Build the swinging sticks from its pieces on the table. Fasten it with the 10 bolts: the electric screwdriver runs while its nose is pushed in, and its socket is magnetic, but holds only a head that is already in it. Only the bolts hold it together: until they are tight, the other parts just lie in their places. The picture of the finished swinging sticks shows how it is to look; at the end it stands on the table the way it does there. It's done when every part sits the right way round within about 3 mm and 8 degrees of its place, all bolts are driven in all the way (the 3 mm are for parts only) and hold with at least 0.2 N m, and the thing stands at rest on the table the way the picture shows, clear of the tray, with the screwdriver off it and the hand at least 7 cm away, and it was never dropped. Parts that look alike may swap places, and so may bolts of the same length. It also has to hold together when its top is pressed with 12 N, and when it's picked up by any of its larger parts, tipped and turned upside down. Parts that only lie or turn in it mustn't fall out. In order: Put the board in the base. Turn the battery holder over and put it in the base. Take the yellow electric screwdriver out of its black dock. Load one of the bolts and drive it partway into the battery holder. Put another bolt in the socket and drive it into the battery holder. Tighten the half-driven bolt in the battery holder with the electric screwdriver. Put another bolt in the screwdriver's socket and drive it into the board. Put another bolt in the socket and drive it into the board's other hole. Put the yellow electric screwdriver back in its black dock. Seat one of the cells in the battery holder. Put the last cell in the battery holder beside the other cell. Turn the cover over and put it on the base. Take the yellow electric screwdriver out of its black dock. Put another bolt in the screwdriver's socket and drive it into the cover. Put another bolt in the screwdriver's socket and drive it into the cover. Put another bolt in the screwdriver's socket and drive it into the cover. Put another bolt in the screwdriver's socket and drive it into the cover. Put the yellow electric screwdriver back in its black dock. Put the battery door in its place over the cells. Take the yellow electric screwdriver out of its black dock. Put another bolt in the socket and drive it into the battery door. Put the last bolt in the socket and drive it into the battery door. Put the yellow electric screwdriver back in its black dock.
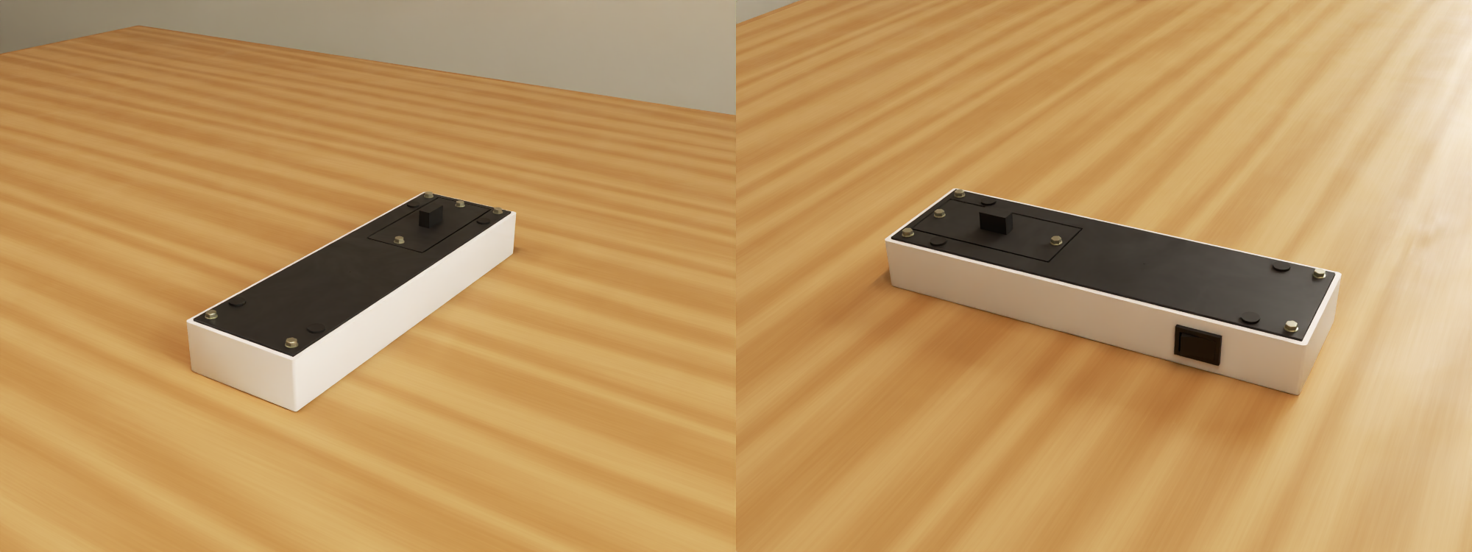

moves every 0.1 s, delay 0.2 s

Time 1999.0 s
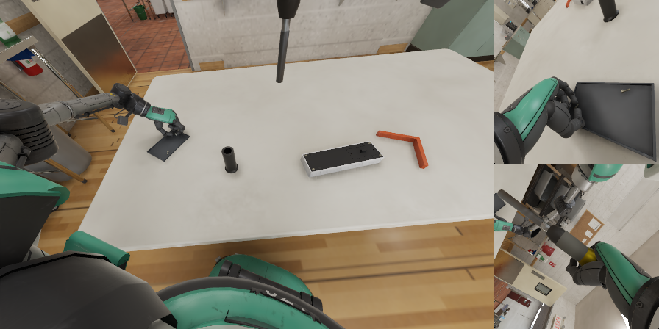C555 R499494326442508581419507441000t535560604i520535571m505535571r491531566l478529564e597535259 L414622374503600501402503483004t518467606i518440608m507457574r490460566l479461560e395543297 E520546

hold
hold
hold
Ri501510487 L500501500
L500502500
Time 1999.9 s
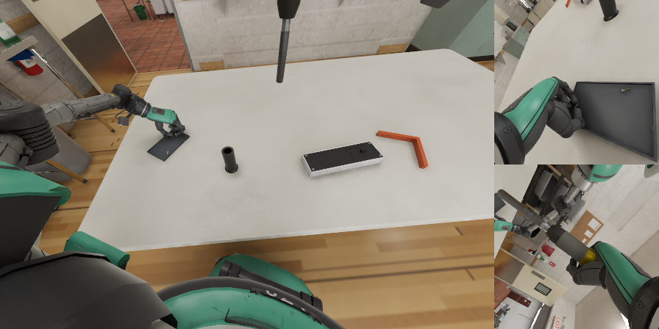C555 R499494326442508581419507441000t535561604i520535571m505535571r491530566l479529564e597535259 L414623374503600501402503483004t518467606i518440608m507457574r490460566l479461560e395543297 E520546

L500499500
hold
hold
hold
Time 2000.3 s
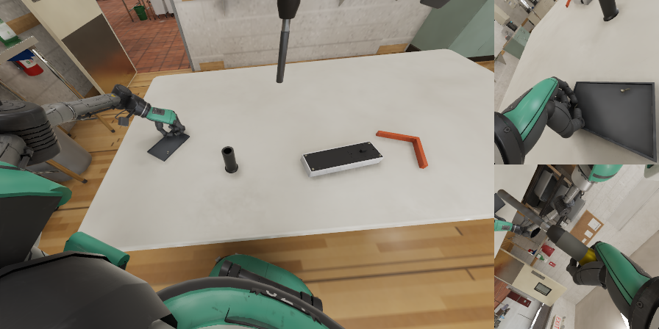C555 R499494327442508581419507441000t535561604i520535571m505535571r491530566l479529564e597535259 L414623374503600501402503483004t518467606i518439607m507457574r490460566l479461560e396543298 E520546

hold
Rr498512485
Ri501509486
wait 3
Rr498512486 L500500499
Lt500495500i500505500
hold
hold
Li501505500
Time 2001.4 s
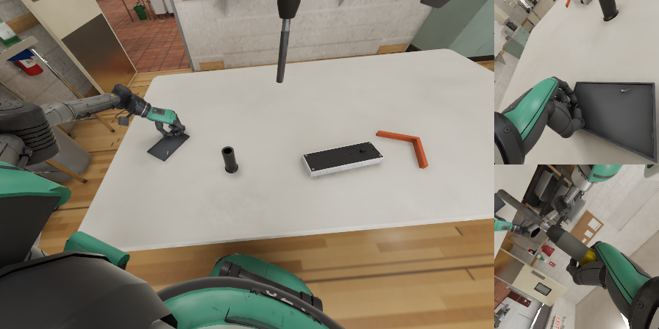C555 R499494326442508581419507441000t535561604i520535571m505535571r491530566l479529564e597535259 L414623374503600501402503483003t518466606i518440608m507457574r490460566l479461560e395543297 E520546

Li501505500
Lt500499500
Lt500498500i500503500
Lt500496500
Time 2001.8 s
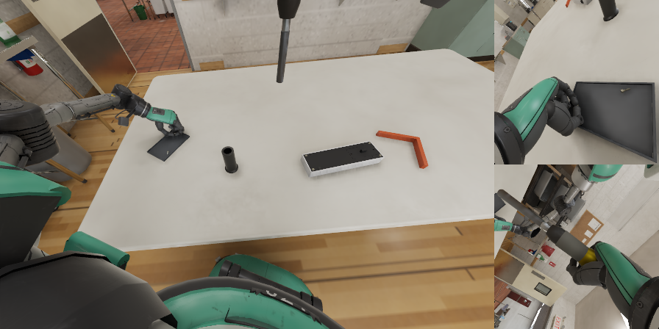C555 R499494326442508581419507441000t535561604i520535571m505535571r491530566l479529564e597535259 L414623374503600501402503483000t518462606i519446608m507457574r490460566l479461560e395543297 E520546

Lt500499500i499500500
Lt500500499i500502499m500499499r500500499l500500499
Lm500499498r500500498l500500498
Lt500499499m500500498r500500497
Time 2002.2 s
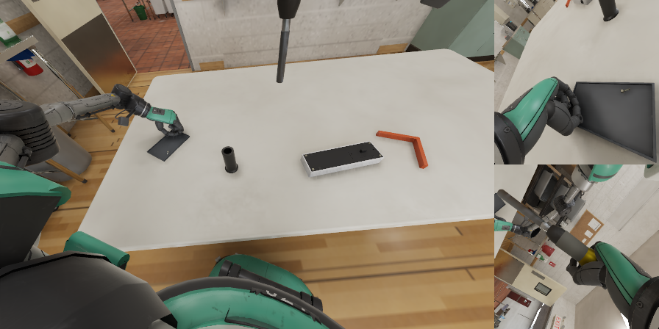C555 R499494326442508581419507441000t535561604i520535571m505535571r491530566l479529564e597535259 L414623374503600501402503483000t517461607i519448608m507457574r490460566l479461560e395543297 E520546

L500499500m500500498l500500498
L500497500
L500494500
Rr499512486l499509483 L500490500
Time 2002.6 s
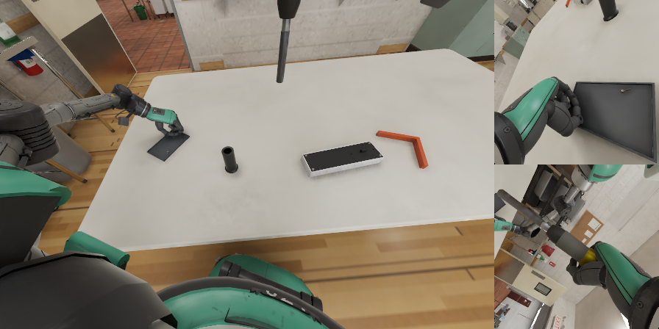C555 R499494326442508581419507441000t535561604i520535571m505535571r491530566l479529564e597535259 L414623374503600501402503483000t517462606i519448608m507456572r490460564l478461558e395543297 E520546

L500487500
L500488499
L500491499r500499499
hold
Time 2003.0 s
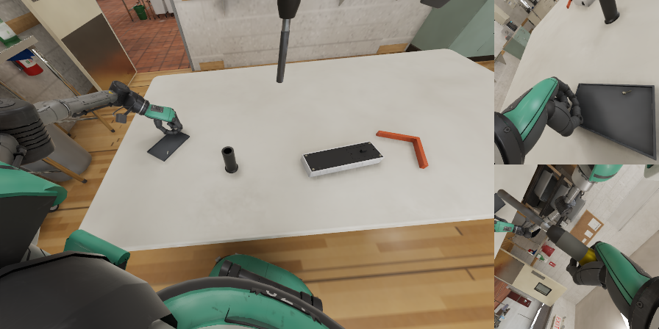C555 R499494326442508581419507441000t535561604i520535571m505535571r491530566l478529564e597535259 L414619374503600501402503483000t517462606i519448608m507456571r490460563l478461557e394542296 E520546

Lm500500499
hold
hold
hold
hold
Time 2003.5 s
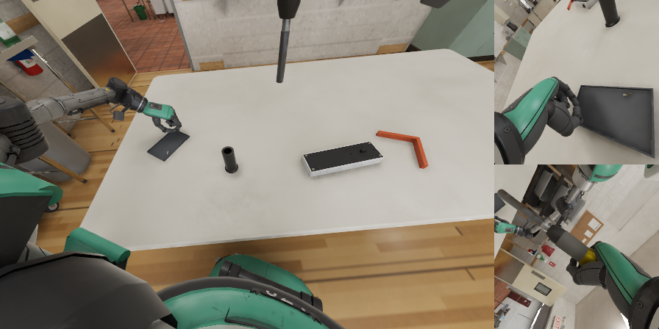C555 R499494326442508581419507441000t535561604i520535571m505535571r491530566l478529564e597535259 L414617374503600501402503483000t517462606i519448608m507456570r490459562l478461557e393541296 E520546

Rr498512486
hold
hold
Ri501509485
Rl500509482
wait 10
Lt500499500
hold
hold
Ri501509486
hold
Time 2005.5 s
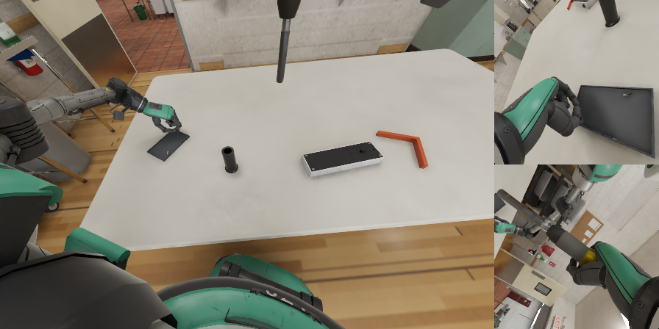C555 R499494326442508581419507441000t535561604i520535571m505535571r491530566l479529564e597535259 L414617374503600501402503483000t517462606i519449608m507456570r490459562l478461557e393541296 E520546

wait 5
L500499499500502500500
L499498498500504500500
L499497496500507500500
Rl500510483 L498496494500510499500
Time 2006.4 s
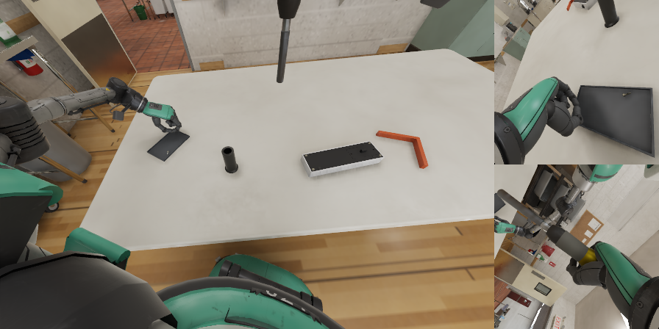C555 R499494326442508581419507441000t535561604i520535571m505535571r491530566l479529564e597535259 L414617374503600500401503484000t517462606i519449608m507456570r490459562l478461557e393541296 E520546

L497495492500513499500
L497494490499515500500
L497494490499516500500
L497494489500517500500
